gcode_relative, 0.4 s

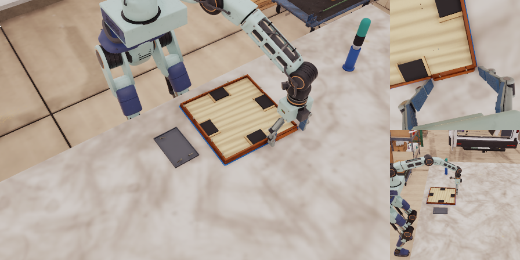R 678 196 12, 0 0 -100, 6 100 0, 125. Base. Camera 1215 -536 1099, -53 34 -78, 56 83 -1

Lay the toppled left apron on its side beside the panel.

G91 G1 X0.1 Y0.1 Z-0.4 A0.0 B0.0 C0.0 S109.2
